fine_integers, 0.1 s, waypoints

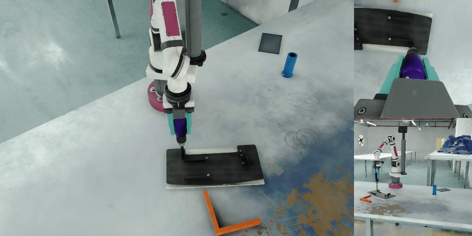R 292 119 173, 1 0 -100, 23 -97 0, 37. Camera 812 264 857, -63 -18 -76, -21 98 -6
29215,11907,17256,31177,3624,167,3691

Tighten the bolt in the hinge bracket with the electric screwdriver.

29185,11520,17257,31281,3627,283,0
